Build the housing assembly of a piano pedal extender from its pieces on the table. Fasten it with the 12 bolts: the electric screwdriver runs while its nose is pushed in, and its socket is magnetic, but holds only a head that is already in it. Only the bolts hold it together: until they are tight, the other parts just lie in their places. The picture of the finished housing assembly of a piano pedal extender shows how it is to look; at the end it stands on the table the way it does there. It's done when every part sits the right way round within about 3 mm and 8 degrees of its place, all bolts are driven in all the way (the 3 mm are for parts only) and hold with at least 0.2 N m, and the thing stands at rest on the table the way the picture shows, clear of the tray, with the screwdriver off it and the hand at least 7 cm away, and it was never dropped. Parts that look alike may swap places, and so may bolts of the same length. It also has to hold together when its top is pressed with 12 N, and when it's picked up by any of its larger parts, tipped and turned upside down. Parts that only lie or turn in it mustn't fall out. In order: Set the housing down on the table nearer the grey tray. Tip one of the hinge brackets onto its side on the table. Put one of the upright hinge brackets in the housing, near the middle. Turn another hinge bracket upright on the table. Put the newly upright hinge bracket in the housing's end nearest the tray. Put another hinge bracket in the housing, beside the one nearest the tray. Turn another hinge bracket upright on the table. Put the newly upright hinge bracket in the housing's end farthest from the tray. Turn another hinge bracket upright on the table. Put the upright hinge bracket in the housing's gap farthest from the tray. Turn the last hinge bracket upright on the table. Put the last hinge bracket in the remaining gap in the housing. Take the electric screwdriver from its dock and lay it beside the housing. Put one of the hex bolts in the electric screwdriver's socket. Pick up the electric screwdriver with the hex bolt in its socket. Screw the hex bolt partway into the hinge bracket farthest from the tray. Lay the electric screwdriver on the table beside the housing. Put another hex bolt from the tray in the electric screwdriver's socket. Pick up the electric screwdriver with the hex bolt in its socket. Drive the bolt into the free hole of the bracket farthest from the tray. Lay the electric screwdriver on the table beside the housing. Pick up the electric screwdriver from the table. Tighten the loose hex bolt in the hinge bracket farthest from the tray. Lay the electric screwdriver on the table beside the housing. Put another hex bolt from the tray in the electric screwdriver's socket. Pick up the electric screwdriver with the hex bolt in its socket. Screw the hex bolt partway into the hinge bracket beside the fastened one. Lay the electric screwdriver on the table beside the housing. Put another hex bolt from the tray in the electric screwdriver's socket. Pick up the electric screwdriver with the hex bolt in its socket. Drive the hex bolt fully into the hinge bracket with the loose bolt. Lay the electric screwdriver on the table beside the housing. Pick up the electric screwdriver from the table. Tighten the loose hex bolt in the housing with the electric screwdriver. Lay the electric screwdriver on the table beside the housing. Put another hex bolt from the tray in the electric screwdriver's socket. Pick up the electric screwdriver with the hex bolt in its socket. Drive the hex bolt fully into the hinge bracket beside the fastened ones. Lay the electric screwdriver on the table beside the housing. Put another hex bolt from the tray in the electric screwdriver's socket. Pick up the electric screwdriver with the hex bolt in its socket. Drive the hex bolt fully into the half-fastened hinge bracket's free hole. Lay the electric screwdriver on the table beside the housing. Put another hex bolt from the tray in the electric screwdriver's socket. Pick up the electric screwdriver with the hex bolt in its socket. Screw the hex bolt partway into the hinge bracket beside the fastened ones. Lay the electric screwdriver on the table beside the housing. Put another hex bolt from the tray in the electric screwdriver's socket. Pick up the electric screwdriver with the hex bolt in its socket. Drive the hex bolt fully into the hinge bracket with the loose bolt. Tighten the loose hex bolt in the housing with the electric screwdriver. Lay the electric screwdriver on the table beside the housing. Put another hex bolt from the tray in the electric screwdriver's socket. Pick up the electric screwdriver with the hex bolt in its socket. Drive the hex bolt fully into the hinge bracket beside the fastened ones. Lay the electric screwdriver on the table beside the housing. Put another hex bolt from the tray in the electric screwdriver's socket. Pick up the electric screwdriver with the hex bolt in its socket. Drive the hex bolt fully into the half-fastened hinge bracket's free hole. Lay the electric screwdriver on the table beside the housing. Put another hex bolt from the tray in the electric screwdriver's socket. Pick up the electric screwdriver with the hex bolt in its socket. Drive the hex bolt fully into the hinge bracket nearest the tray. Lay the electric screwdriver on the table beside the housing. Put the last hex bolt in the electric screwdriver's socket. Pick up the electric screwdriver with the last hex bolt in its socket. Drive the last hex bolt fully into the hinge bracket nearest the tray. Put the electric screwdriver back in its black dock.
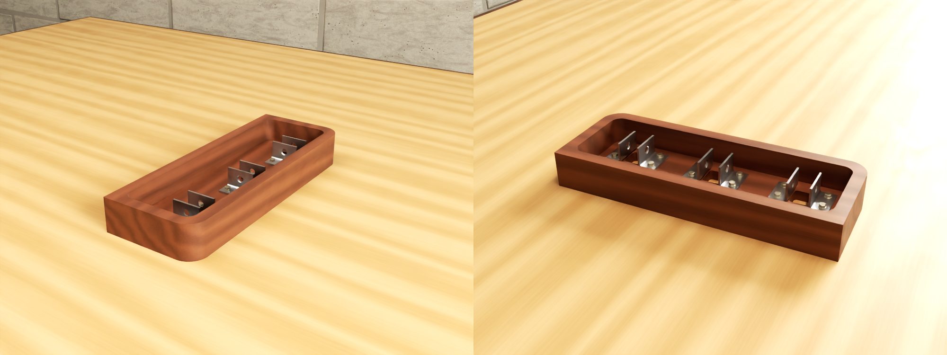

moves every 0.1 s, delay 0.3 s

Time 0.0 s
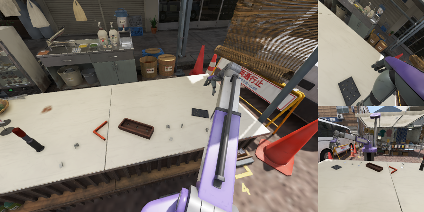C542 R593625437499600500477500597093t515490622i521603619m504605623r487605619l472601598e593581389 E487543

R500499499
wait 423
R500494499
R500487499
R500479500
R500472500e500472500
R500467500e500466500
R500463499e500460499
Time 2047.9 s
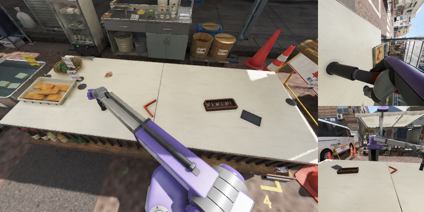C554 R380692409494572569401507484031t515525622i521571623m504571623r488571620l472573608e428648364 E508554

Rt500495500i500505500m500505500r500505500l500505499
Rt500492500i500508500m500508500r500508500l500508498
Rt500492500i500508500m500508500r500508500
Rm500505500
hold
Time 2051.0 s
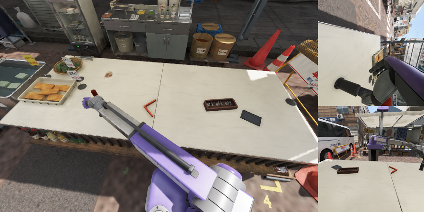C554 R382688386494572569401507484056t515512622i521583623m504583623r488584620l472585606e431644343 E508554

hold
hold
hold
hold
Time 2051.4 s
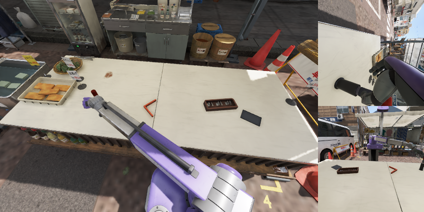C554 R382688386494572569401507484056t515512622i521583623m504583623r488584620l472585606e431644343 E508554

done
